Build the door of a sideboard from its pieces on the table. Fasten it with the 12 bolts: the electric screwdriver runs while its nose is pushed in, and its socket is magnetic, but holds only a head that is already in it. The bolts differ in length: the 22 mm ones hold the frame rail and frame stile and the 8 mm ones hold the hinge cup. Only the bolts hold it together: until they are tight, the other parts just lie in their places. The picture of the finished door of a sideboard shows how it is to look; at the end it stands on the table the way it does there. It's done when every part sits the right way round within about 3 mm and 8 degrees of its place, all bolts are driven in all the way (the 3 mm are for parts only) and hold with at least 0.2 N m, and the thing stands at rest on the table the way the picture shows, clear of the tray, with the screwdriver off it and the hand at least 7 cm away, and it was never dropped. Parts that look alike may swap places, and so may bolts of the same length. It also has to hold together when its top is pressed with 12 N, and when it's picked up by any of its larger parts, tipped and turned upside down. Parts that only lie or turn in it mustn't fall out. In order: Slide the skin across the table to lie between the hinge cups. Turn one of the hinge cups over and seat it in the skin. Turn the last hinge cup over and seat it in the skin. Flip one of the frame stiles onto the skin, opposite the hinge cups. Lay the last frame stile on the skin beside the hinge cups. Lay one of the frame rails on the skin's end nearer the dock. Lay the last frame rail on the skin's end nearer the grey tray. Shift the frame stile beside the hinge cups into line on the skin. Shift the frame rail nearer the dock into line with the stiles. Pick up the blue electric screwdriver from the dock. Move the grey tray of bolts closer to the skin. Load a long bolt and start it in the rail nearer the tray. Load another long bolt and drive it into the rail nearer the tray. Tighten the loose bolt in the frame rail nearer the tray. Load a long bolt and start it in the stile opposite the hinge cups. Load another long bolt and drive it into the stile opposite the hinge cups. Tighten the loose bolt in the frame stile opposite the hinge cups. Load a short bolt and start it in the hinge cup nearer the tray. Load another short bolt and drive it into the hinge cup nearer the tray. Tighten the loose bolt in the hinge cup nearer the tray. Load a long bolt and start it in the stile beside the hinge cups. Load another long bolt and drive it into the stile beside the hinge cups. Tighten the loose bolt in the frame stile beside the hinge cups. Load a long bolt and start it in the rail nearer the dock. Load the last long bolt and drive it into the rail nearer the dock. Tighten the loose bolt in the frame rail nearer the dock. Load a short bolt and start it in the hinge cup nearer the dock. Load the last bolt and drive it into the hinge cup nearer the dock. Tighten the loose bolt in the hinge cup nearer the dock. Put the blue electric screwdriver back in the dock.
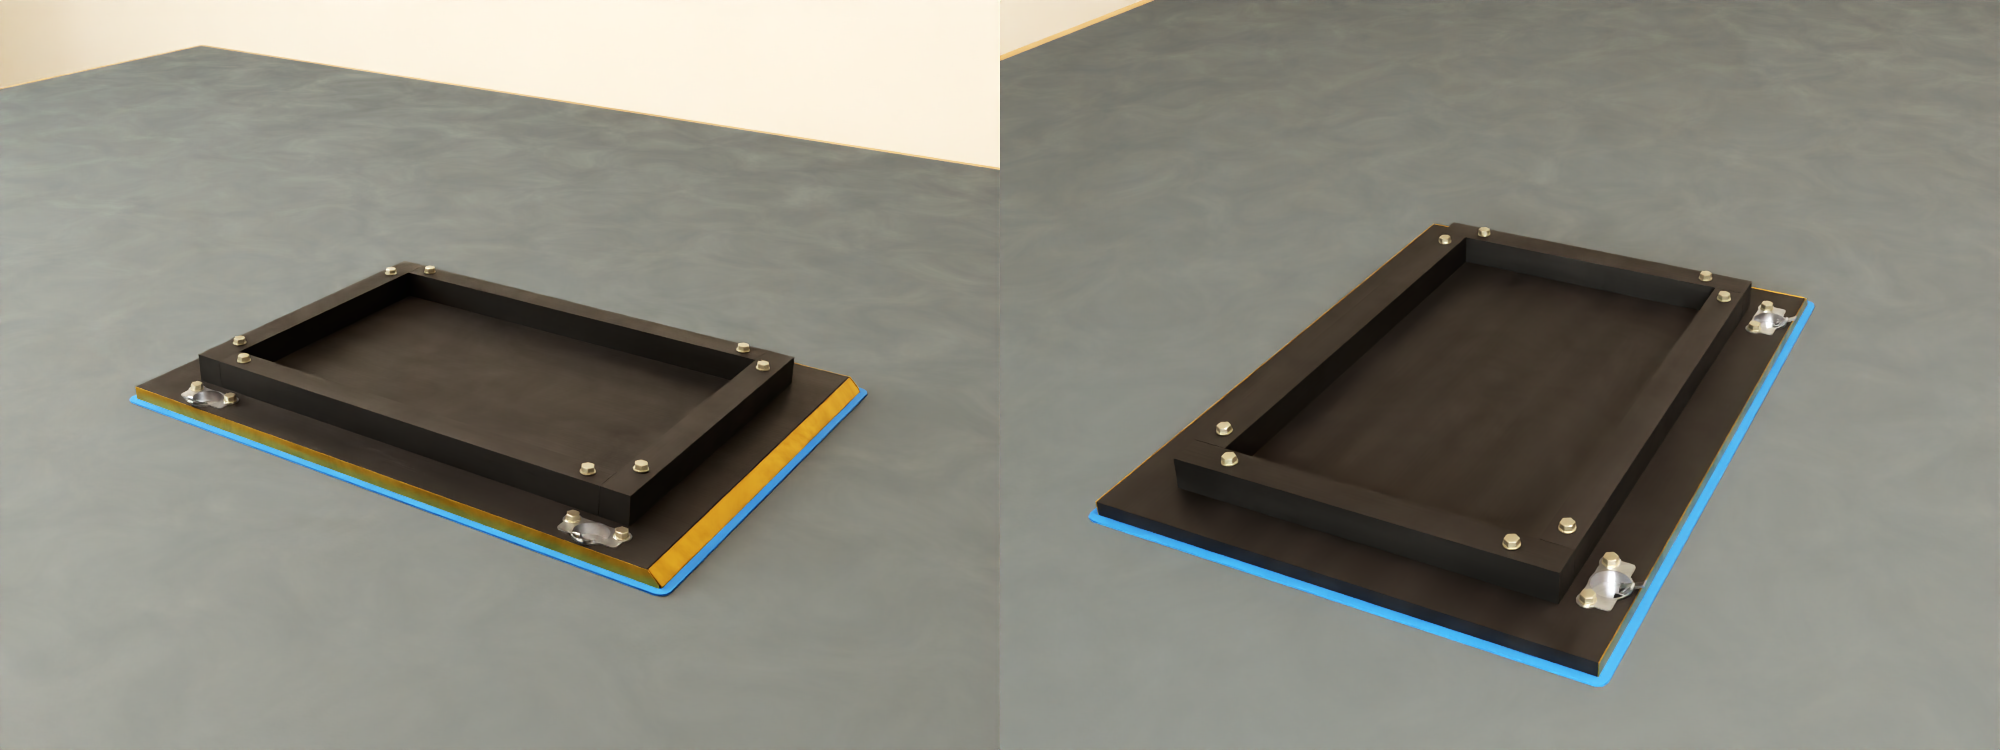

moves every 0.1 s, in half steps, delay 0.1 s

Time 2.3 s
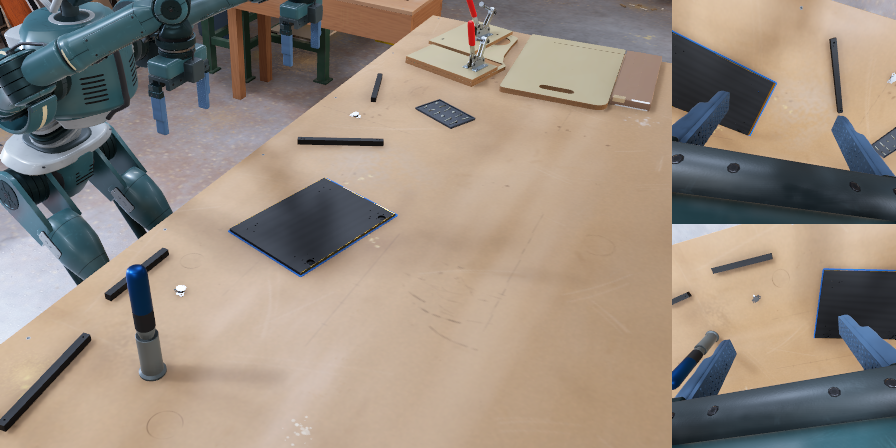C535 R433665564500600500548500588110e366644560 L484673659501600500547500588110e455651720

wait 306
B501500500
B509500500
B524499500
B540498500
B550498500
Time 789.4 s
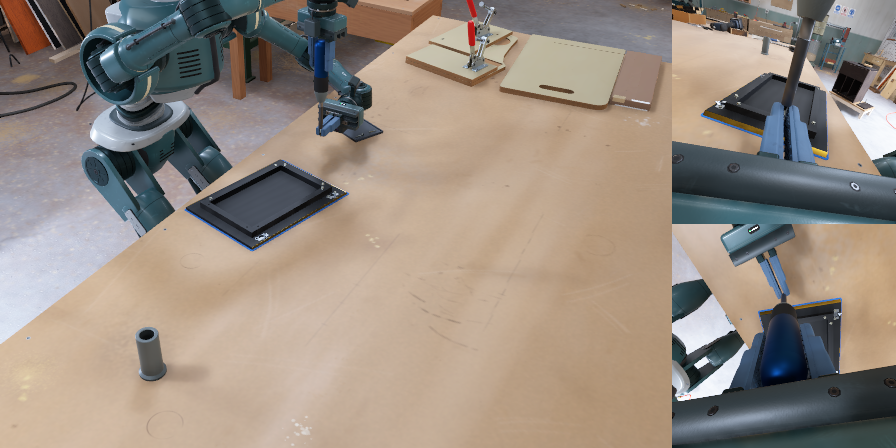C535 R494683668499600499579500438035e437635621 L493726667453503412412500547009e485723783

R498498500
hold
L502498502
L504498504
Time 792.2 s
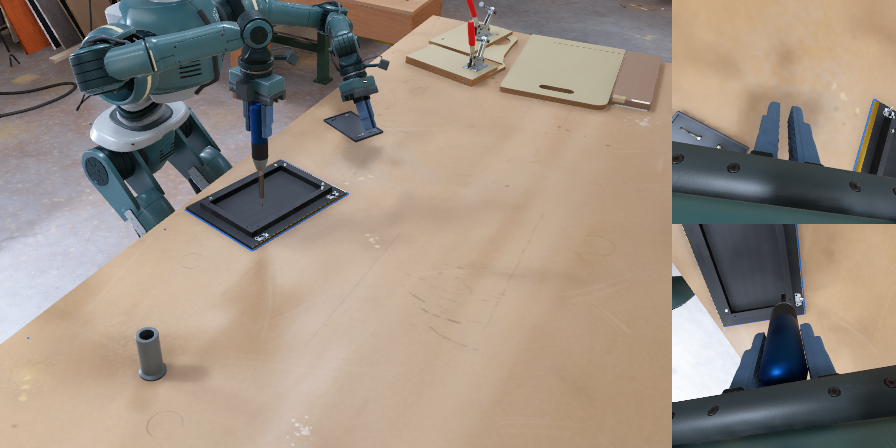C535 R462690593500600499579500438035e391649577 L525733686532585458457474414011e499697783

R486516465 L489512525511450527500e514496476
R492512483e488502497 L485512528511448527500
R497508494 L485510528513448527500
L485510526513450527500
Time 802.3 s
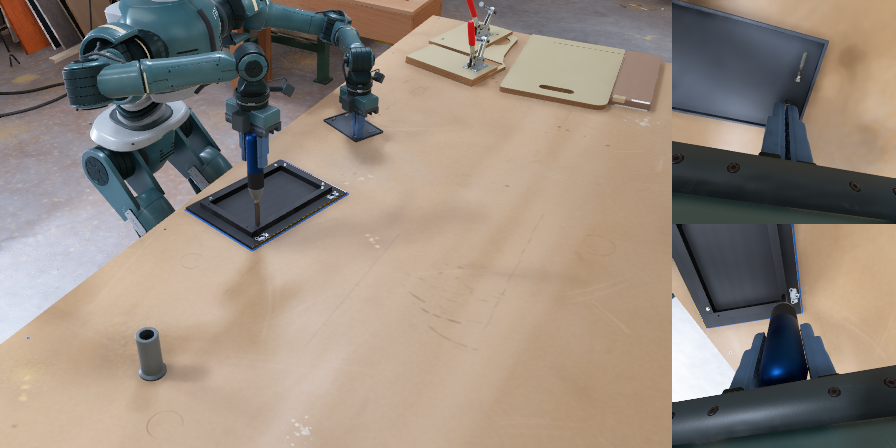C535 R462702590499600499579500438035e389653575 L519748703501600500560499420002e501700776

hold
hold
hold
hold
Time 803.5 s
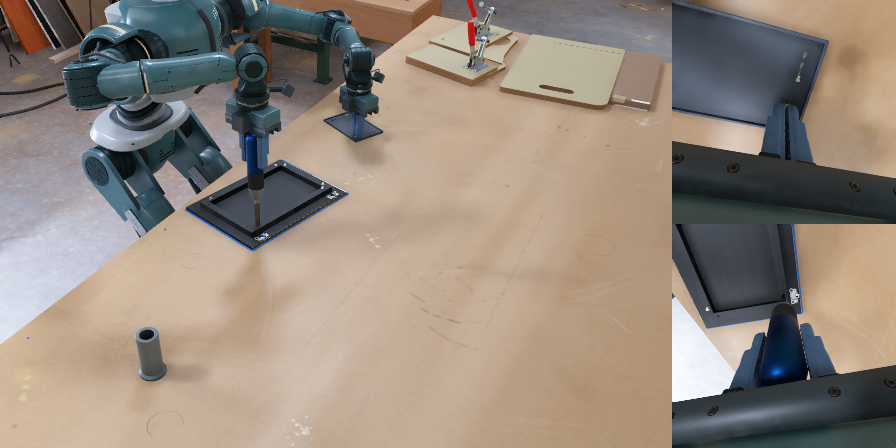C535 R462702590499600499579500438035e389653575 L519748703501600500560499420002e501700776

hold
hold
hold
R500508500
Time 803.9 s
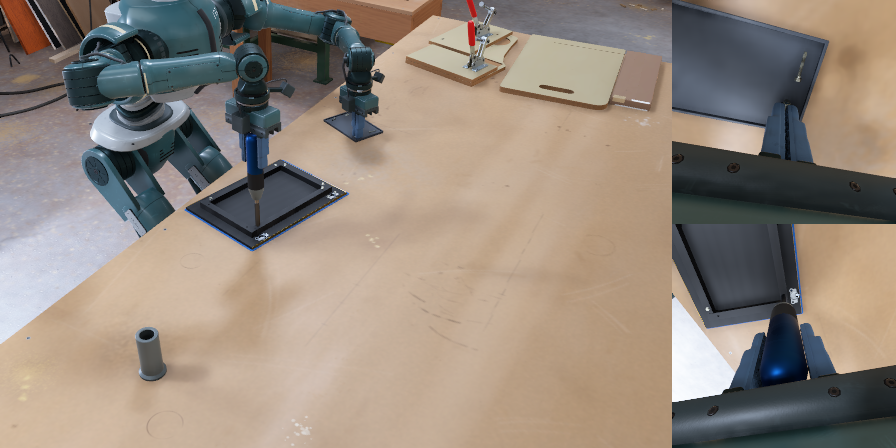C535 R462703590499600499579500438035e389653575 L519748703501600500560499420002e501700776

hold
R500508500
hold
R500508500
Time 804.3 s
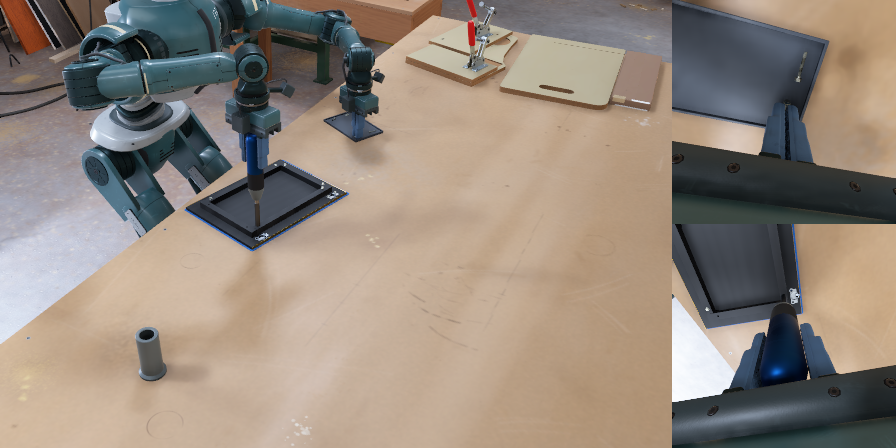C535 R462703590499600499579500438035e389653574 L519748703501600500560499420002e501700776

hold
hold
R500508500
hold
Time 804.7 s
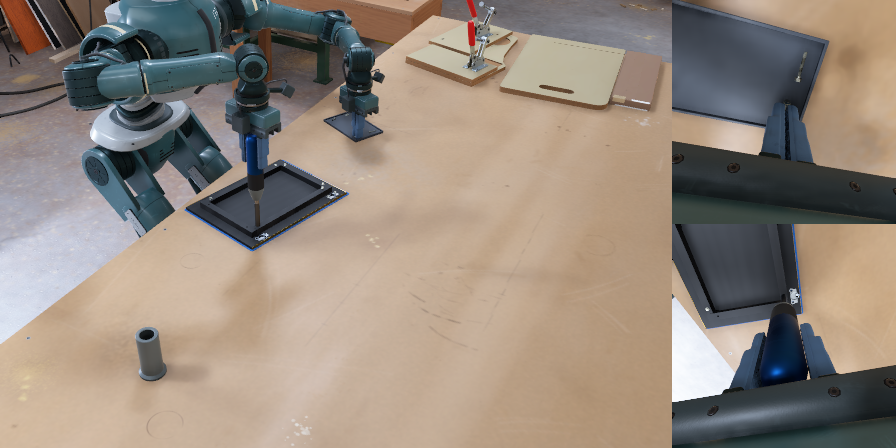C535 R462703590499600499579500438035e389653574 L519748703501600500560499420002e501700776

hold
hold
hold
hold
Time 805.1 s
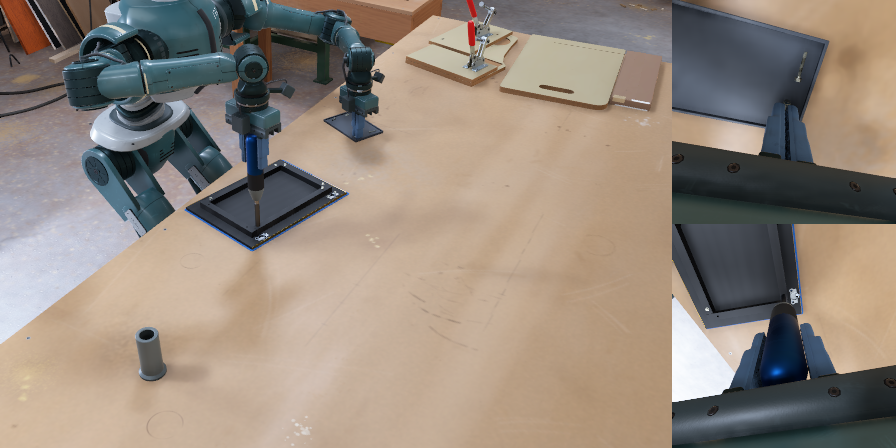C535 R462703590499600499579500438035e389653574 L519748703501600500560499420002e501700776

R500508500
hold
hold
hold
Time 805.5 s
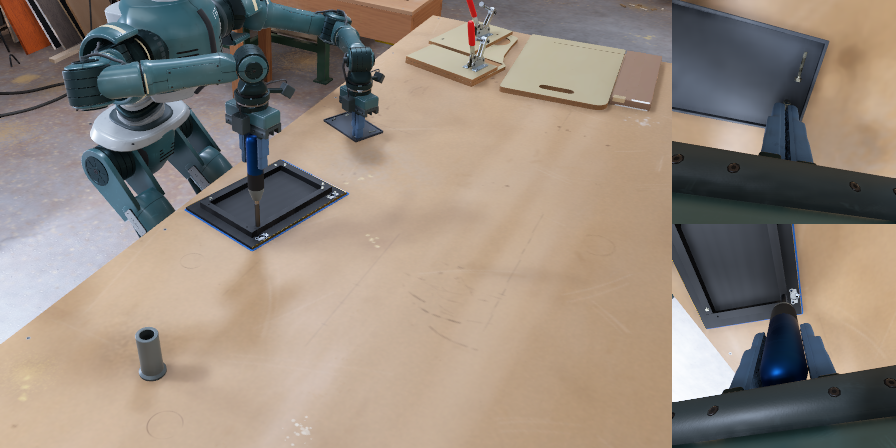C535 R462703590499600499579500438035e389654574 L519748703501600500560499420002e501700776

hold
hold
hold
hold
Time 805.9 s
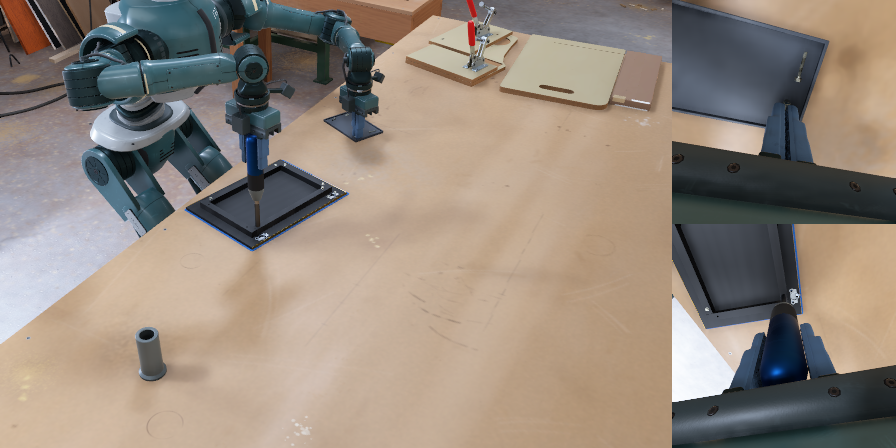C535 R462703590499600499579500439035e389654574 L519748703501600500560499420002e501700776

R500508500
hold
hold
hold
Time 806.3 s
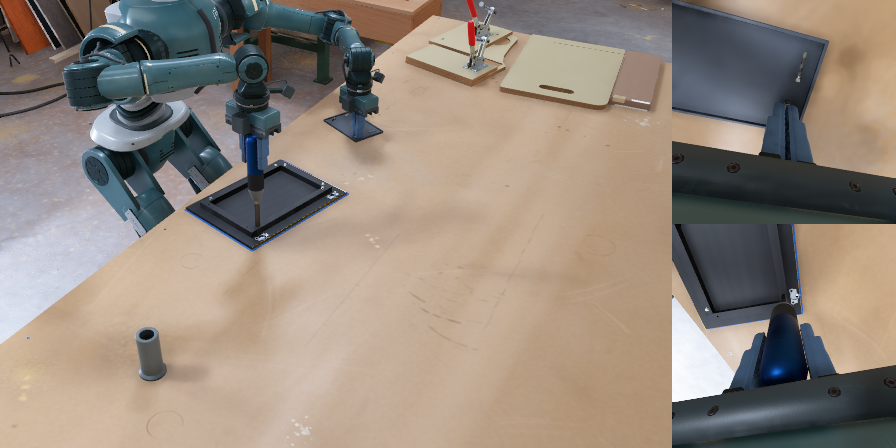C535 R462703590499600499579500438035e389654574 L519748703501600500560499420002e501700776

hold
R500508500
hold
hold
hold
hold
hold
hold
R500510500
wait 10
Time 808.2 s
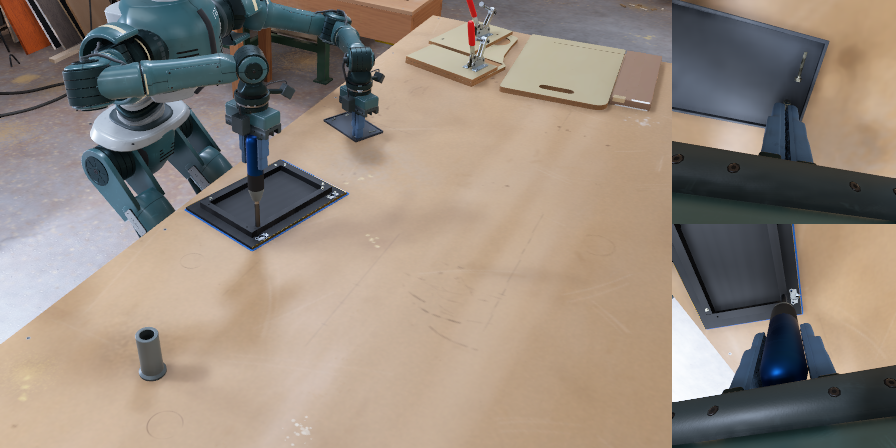C535 R462703590499600499579500438035e389654574 L519748703501600500560499420002e501700776

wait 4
R500508500
R500504500
R500498500
R500492500
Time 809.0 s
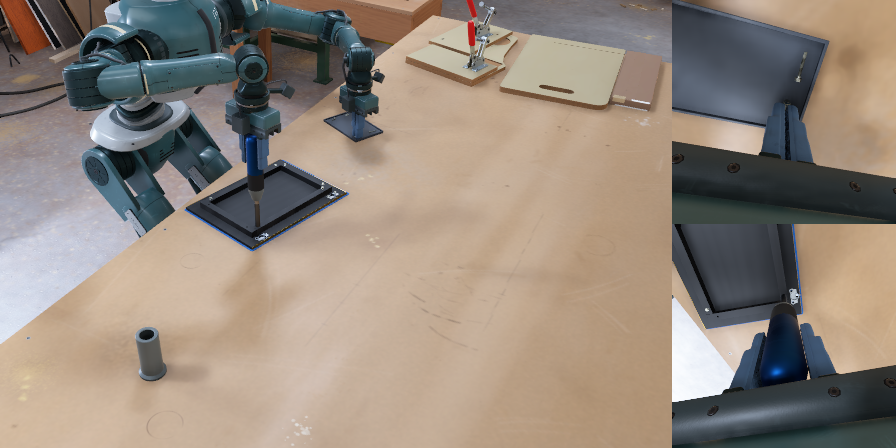C535 R462703590499600499579500438035e389654574 L519748703501600500560499420002e501700776

R502482504
R509470511
R521462526
R534468541
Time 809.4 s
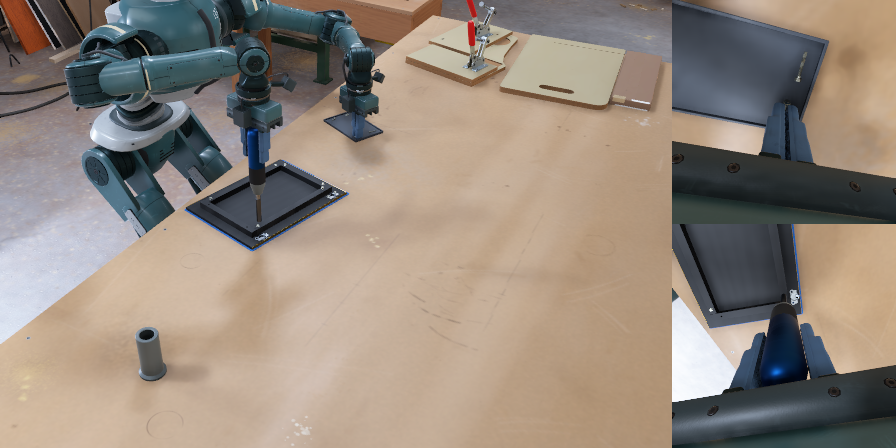C535 R464698592499600499579500438035e391651576 L519748703501600500560500420002e501700776

R548478553e555472525
R559488566
R566496574
R570500577
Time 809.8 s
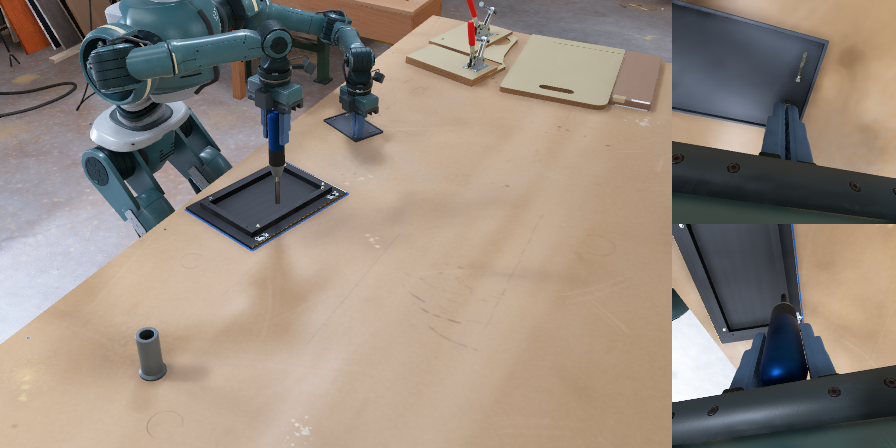C535 R476695605499600499579500438035e406647582 L519748703501600500560500420002e501700776

R568500577
R566500578e574488551
R559504570
R550508559
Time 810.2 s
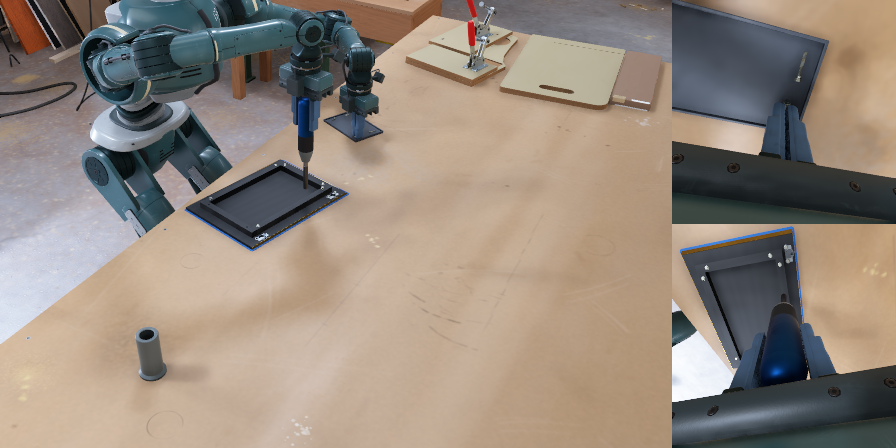C535 R490696622499600499579500438035e422645592 L519748703500600500560500420002e501700776

R539514542
R525516526
R513514513
R504512504
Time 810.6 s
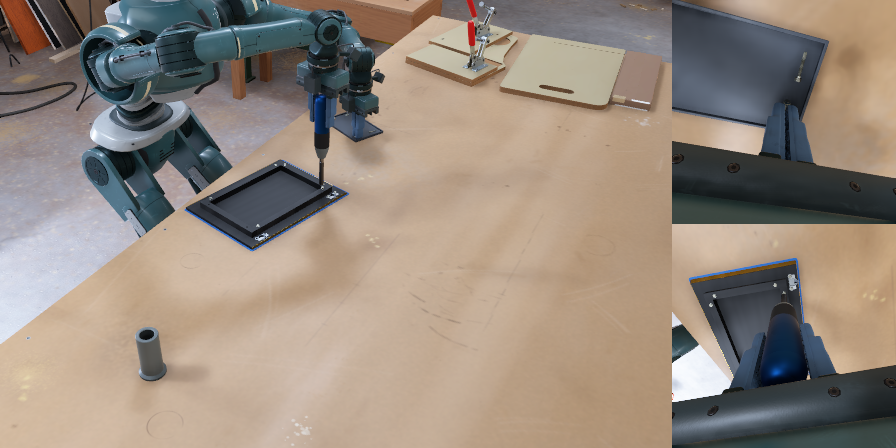C535 R496699628499600499579500438035e428646597 L519748703501600500560500420002e501700776

R500510500
hold
R500504500
R500512500
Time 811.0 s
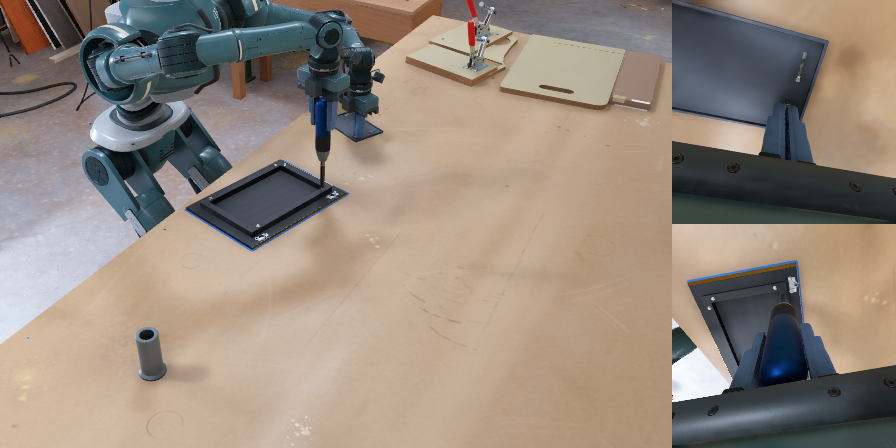C535 R496701628500600499579500438035e429647597 L519748703501600500560499420002e501700776

R500516500
hold
R500508500
R500500500
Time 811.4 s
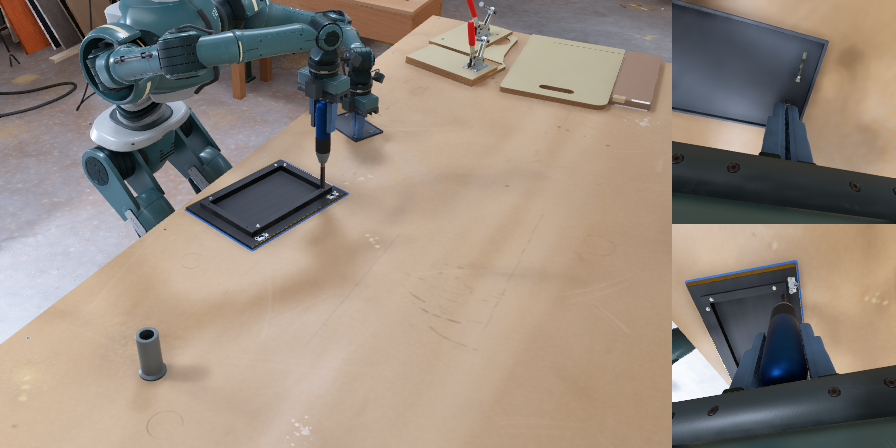C535 R496702628500600499579500438035e429647597 L519748703501600500560499420002e501700776

R500498500
R500500500
hold
hold
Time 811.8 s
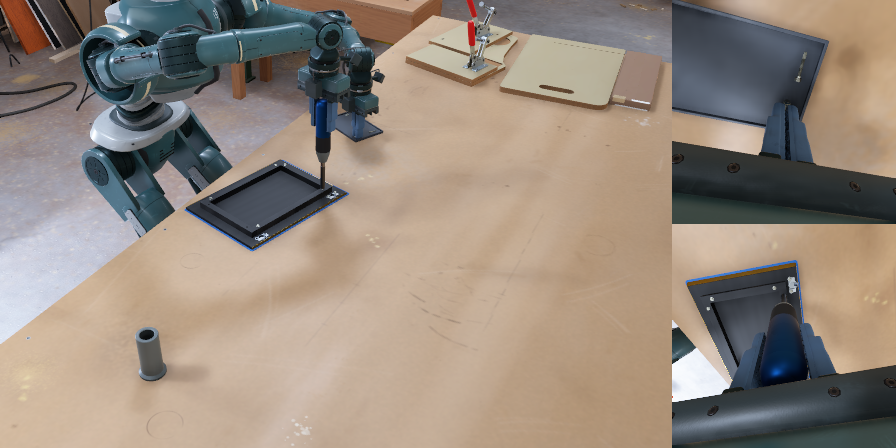C535 R496701628500600499579500438035e429647597 L519748703501600500560499420002e501700776

hold
hold
hold
R500502500
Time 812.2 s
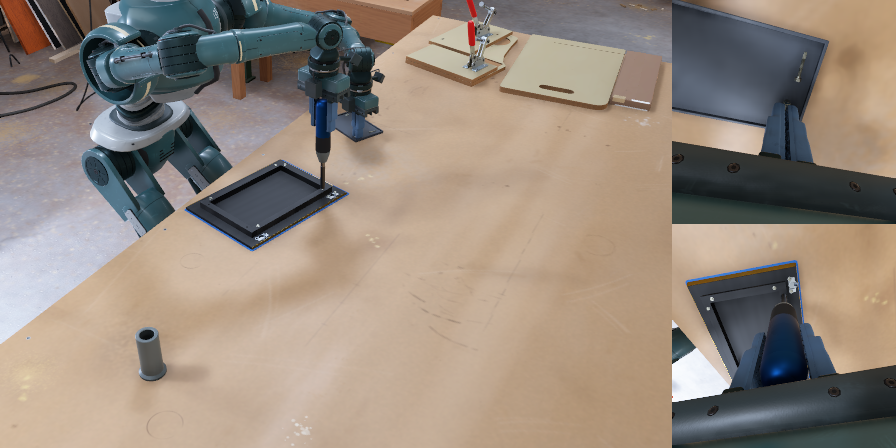C535 R496701628500600499579500438035e429647597 L519748703501600500560499420002e501700776

R500506500
R500510500
R500512500
R500512500
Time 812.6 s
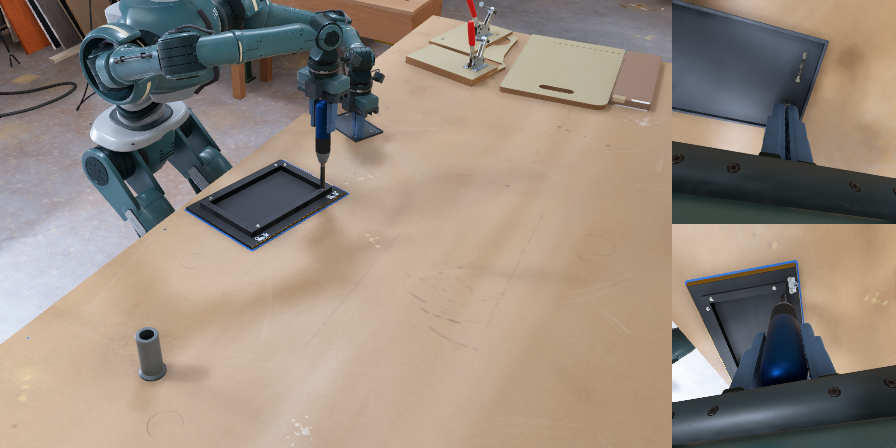C535 R496702628500600499579500438035e429648597 L519748703501600500560499420002e501700776

hold
hold
hold
hold
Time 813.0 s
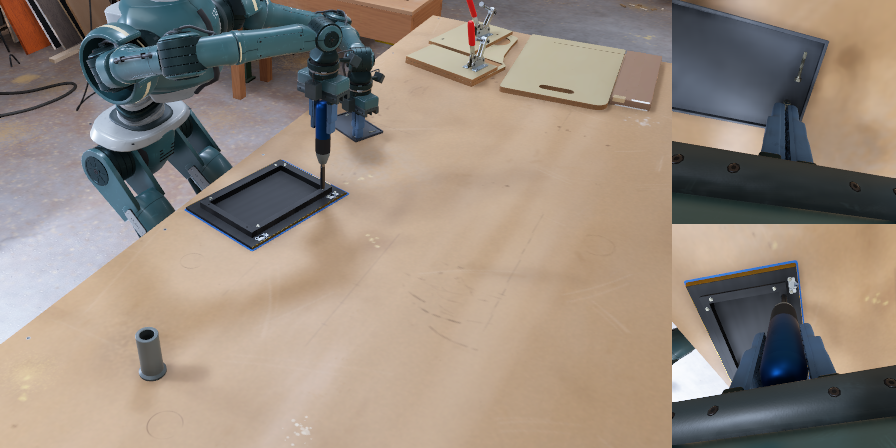C535 R496702628500600499579499438035e429648596 L519748703501600500560499420002e501700776

hold
hold
hold
hold
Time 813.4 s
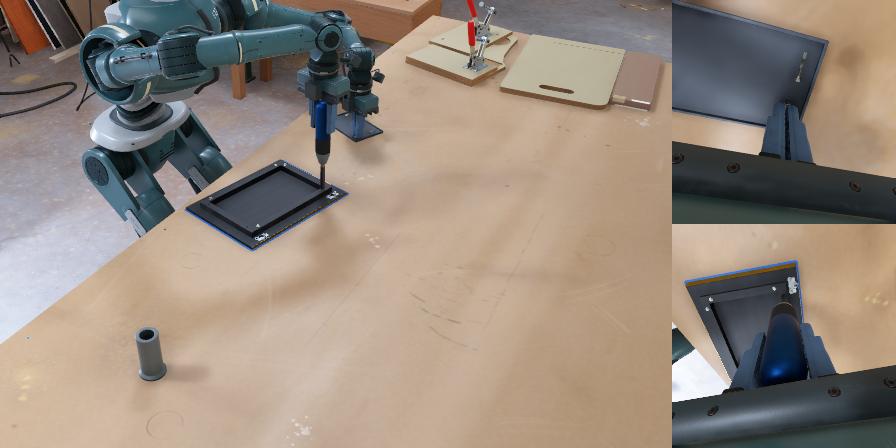C535 R496703628500600499579499438035e429648596 L519748703501600500560499420002e501700776

R502510500
hold
hold
R500508500
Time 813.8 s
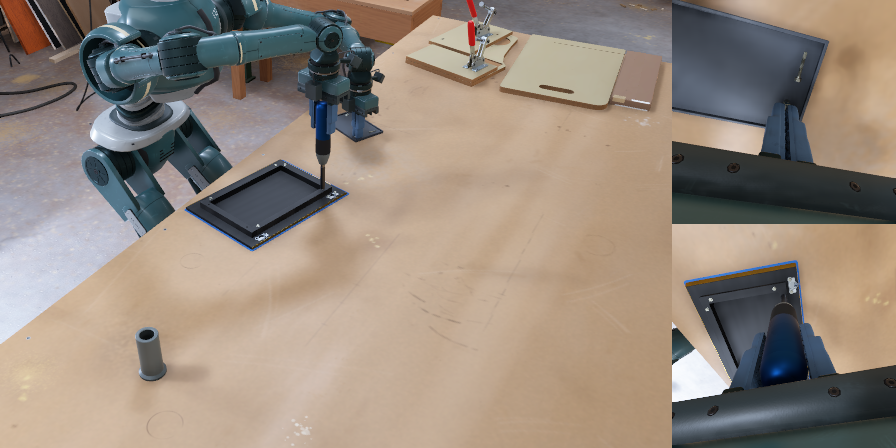C535 R496703628499600499579500438035e429648597 L519748703501600500560499420002e501700776

hold
hold
hold
hold
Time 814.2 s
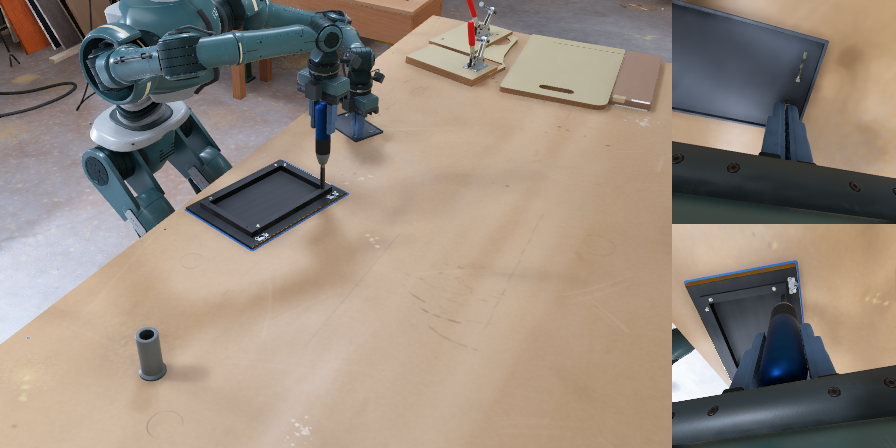C535 R496703628500600499579500438035e429648596 L519748703501600500560499420002e501700776

hold
hold
R500510500
hold
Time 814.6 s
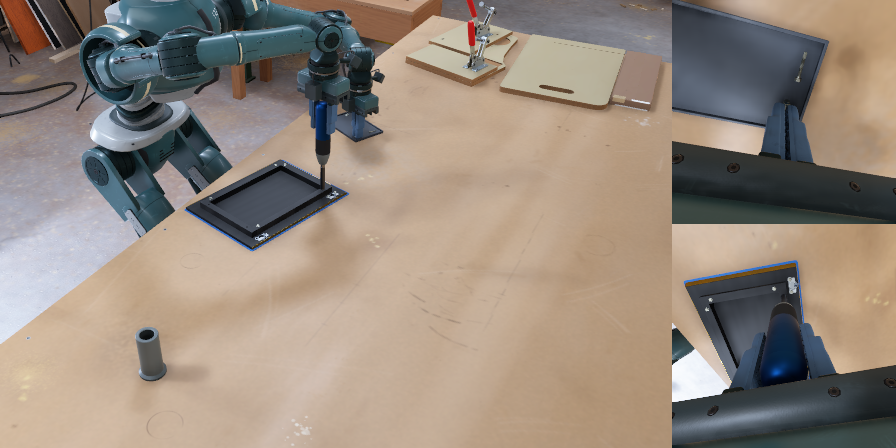C535 R496703628500600499579499438035e429648596 L519748703501600500560499420002e501700776

hold
R502508500
hold
hold
